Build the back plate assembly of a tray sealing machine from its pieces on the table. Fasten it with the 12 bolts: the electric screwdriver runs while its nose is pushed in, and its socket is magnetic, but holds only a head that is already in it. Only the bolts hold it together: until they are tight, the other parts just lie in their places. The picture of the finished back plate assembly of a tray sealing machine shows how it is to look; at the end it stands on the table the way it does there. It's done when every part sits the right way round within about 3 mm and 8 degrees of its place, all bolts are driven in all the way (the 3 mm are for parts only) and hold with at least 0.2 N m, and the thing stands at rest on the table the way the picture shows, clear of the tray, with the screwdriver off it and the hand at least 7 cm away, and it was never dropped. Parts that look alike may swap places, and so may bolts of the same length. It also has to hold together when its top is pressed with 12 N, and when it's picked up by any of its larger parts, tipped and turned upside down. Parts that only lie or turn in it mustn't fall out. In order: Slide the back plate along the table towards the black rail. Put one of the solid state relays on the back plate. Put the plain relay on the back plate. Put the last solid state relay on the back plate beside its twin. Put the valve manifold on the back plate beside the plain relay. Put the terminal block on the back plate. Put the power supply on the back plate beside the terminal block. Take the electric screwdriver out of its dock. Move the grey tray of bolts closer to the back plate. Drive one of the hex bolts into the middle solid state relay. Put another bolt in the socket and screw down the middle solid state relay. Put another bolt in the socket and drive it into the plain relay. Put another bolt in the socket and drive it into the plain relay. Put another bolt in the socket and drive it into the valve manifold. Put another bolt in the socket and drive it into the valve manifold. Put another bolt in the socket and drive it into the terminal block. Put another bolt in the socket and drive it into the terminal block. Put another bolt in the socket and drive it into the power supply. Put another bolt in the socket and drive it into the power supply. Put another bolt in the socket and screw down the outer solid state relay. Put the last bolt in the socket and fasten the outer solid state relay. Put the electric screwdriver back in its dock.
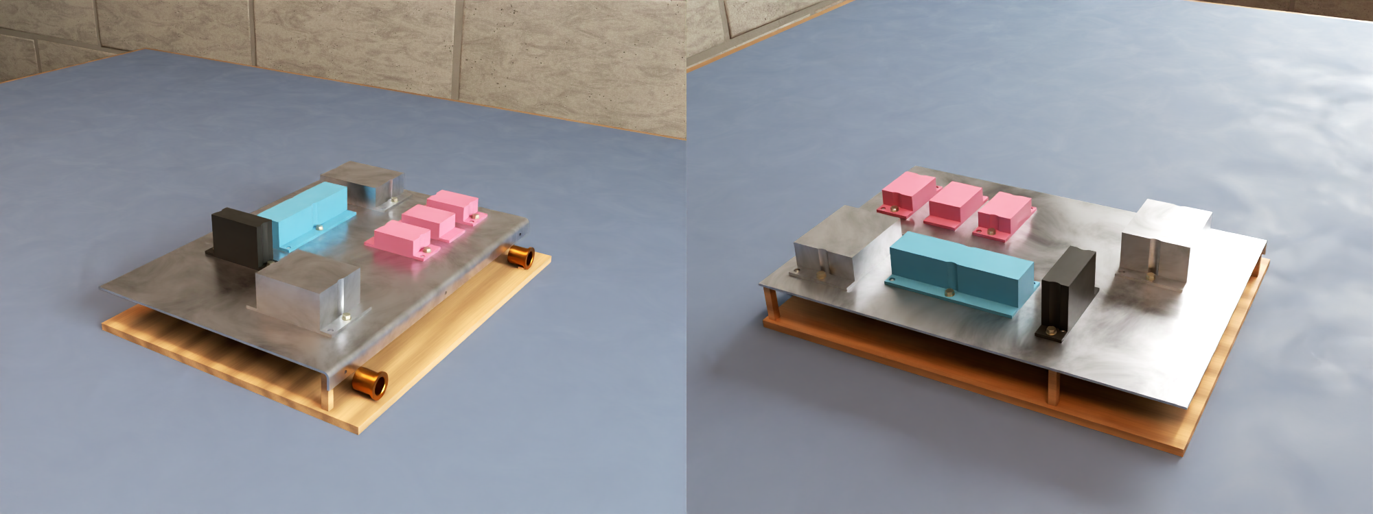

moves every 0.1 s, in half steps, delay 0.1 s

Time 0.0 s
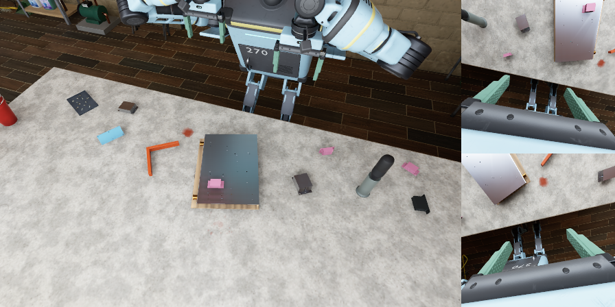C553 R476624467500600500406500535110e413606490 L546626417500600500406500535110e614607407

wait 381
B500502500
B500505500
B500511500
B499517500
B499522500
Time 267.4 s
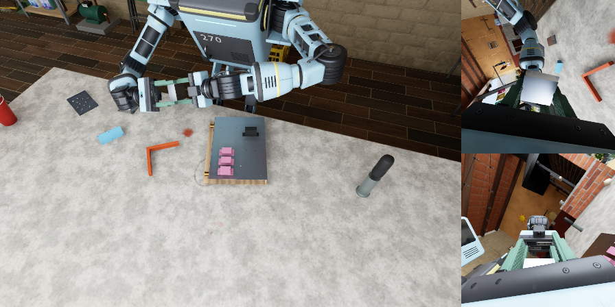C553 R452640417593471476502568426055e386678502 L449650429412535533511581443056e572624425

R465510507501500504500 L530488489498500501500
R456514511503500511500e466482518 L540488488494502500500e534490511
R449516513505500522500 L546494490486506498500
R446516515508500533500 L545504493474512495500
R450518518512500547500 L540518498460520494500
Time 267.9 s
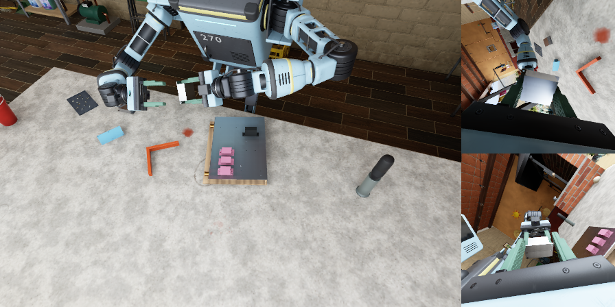C553 R441643419595484475493569428055e379674506 L459648426414538533510576436056e580622427

R452516518514500556500 L534530503449526491500
R451516520515500560500e444412508 L531540506441530488500
R451518520517500562500 L531546508437536487500
R449516522517500562500 L532546511439540488500e498476501
R447514521517500562500 L532546511441544487500
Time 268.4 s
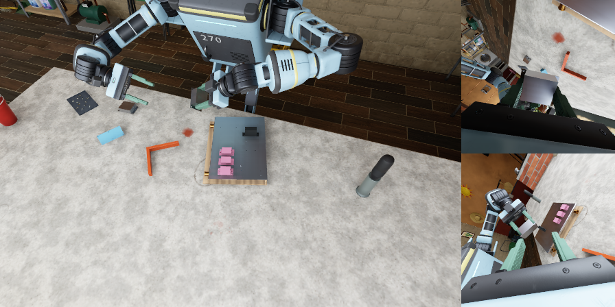C553 R427648424589538476456565438055e364653509 L468658428428563529491533406056e583618429

R445512521517500562500 L530548510444546485500
R443514520517500562500 L530548512448550484500
R441510520515498562500 L530544510451552483500
R441508520517498562500 L530546510454554479500e477482494
R441506520517500560500 L533544509458558479500
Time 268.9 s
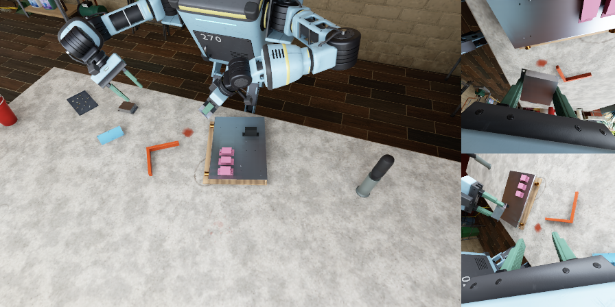C553 R411652430552584486425537446055e361635507 L477672430451585519448490415056e580613429

R443504520516500558500 L533544509462560478500
R449506520515500554500 L535546509467562477500e469490494
R459498514511500544500e507462487 L533540509469562475500
R470500511508498531500 L532540513474562474500
R482494506503498519500e502468501 L528536510478560475500
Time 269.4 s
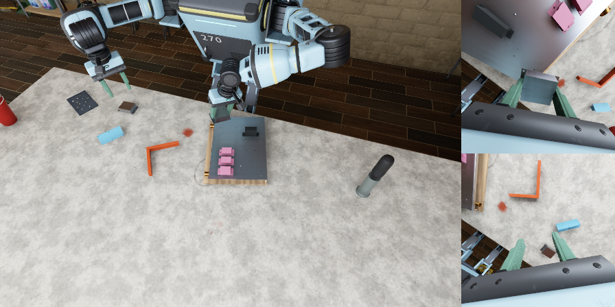C553 R397652435506600498414504449055e364623503 L486684433480598509408484464056e572610427

R493506504504500509500 L527544509483552477500e461502492
Re500494500 L521540506486540482500
L512534501492526490500e474504495
Re501510498 L511536505498514491500
R501494498 L501516498
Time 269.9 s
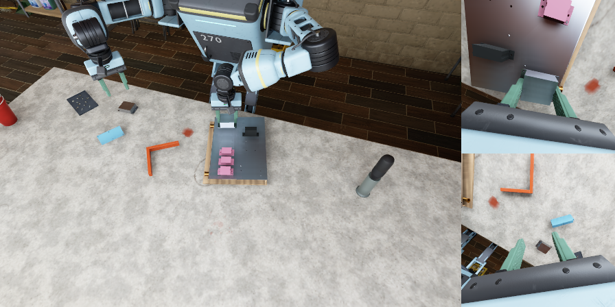C553 R396652435500600499414500449055e364618503 L491695434499600500400499503056e563611424

L503518503
L498502499
hold
hold
hold
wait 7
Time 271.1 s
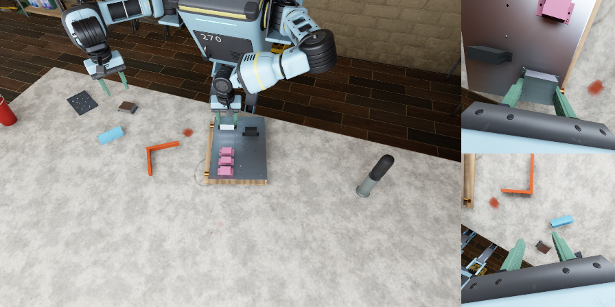C553 R396652435500600499414500449055e364618503 L492698435500600500400500504056e562612424

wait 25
L502502501
L502504501498500499500
L502506501
L502508501
L502510499
L502508499
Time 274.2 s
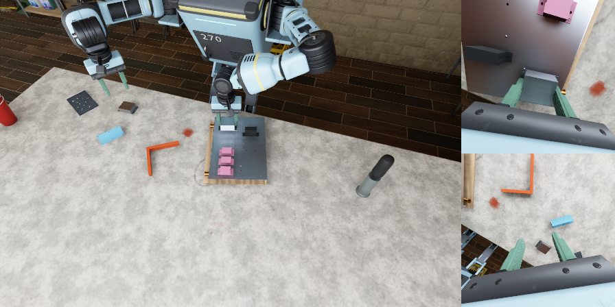C553 R396652435500600499414500449055e364618503 L492699435500600499400500504056e562613424

L500504500
L500502500
L501502498
hold
L500500500
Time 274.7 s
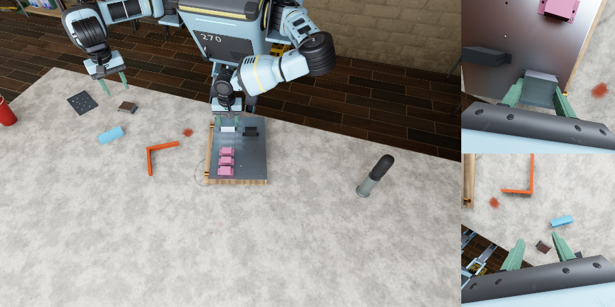C553 R396652435500600499414500449055e364618503 L492701435500600499400500504056e562614424

hold
L499500502
hold
L498502501
hold
hold
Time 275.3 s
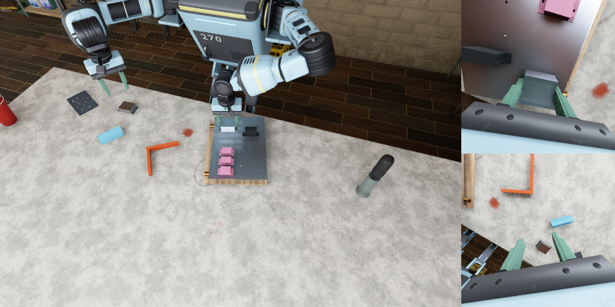C553 R396652435500600499414500449055e364618503 L492701435500600499400501504056e561614424

L498502499
L499502498
hold
L500502500500500500500
hold
L500502500500496500500
